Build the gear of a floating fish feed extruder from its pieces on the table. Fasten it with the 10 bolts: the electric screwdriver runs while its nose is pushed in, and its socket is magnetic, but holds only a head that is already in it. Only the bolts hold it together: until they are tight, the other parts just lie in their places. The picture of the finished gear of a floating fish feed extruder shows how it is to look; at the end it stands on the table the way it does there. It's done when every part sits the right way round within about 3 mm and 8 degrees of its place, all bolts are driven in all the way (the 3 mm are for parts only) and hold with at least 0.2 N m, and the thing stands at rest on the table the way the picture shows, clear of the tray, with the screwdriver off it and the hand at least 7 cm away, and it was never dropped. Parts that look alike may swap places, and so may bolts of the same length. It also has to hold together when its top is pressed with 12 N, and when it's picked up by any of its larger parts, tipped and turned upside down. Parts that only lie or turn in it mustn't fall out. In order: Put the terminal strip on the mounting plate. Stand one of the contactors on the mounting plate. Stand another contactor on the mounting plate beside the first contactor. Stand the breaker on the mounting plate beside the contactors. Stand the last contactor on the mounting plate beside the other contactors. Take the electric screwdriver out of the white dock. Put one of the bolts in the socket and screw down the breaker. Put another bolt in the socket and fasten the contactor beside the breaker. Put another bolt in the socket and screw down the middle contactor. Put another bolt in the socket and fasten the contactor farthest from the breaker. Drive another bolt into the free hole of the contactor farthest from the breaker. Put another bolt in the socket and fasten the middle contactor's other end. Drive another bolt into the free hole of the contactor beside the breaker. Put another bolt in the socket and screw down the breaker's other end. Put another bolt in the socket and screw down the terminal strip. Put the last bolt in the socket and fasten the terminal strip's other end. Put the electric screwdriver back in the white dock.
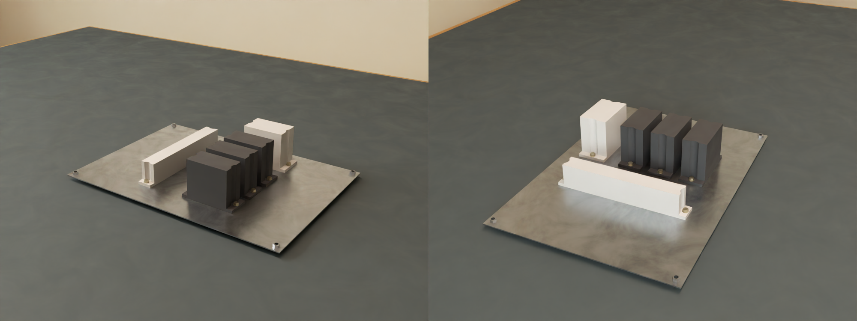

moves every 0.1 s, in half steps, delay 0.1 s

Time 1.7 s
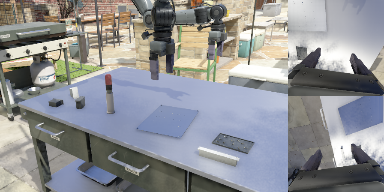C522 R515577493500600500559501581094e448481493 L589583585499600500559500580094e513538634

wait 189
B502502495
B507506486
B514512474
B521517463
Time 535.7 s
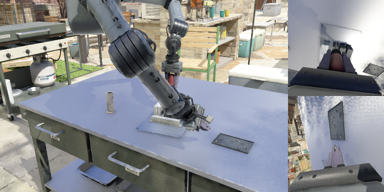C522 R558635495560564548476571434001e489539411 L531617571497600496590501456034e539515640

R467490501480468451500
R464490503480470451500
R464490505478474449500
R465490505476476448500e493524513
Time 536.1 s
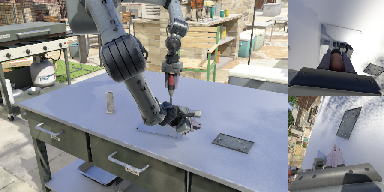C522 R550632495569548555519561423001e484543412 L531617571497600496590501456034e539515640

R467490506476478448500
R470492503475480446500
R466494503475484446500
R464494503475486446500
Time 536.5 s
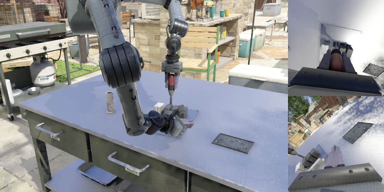C522 R542630496575529559551530420001e482549415 L531617571497600496590501456034e539515640

R464492503473488447500
R469490506474492450500
R489492518479496455500
R510496525484498467500
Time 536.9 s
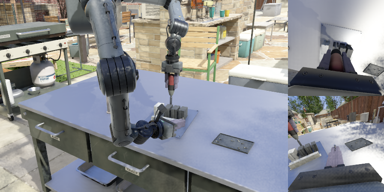C522 R535629497578511561562491422001e480557421 L531617571497600496590501456034e539515640

R522500525492498483500 L501504502
R521502516
R513500507
hold
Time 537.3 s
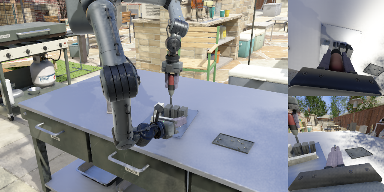C522 R539629502579505562561480424001e481560424 L531617571497600496590501456034e539515640

hold
hold
hold
hold
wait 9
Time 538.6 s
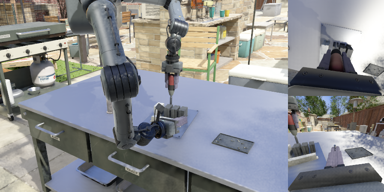C522 R539628502579505562561480424001e481560424 L531617571497600496590501456034e539515640

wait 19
L501502502
L502492501
L502482501
L501470502
L501458502
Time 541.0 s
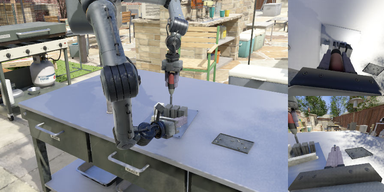C522 R539628502579505562561480424001e481560424 L532614572498600496590500456034e539513641

L503446503
L505436495500502500500
L506432477496512499500
L506436454494524498500
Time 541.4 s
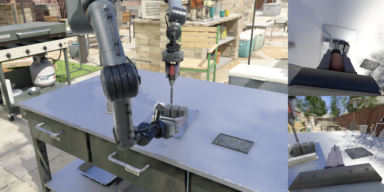C522 R539628502579505562561480424001e481560424 L532600570498600495588499453034e540505642

L504450429493532496500e521468452
R501500498498500499500e508502502 L503462412489538493500
L504468408489540493500
R500500500500500500500 L508468409489540493500
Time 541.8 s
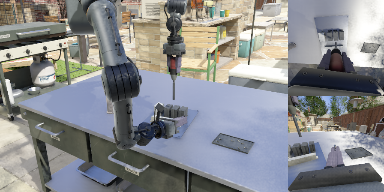C522 R539628502579505562561480424001e482560424 L533591552500599489571492430034e544500629

L507468411489540493500
L509466411488540491500e511480443
L510464414488540491500
L511470418490538489500
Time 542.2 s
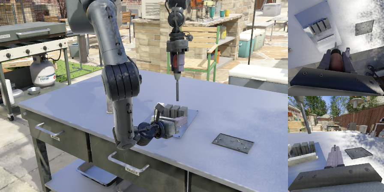C522 R539628502579505562561480424001e482560425 L535584532501598480546482413034e547496615

L507488425492532490500
L505502435492526492500
L502516461495514497500
L499520487498504499500
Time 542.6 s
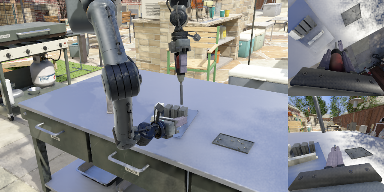C522 R539628502579505562561480424001e482560425 L536584519502597475527476407034e548497605

L499512498
hold
hold
hold
hold
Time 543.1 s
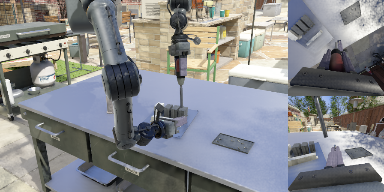C522 R539628502579505562561480424001e482560425 L536586518502597475527475407034e548498605

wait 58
L503500497
L507504487
L508508477
L508510471
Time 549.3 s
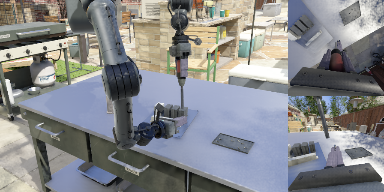C522 R539628502579505562561480424001e482560425 L537587516502597475526476407034e548499602

L507512475
L504512485
L504510493
L502506494
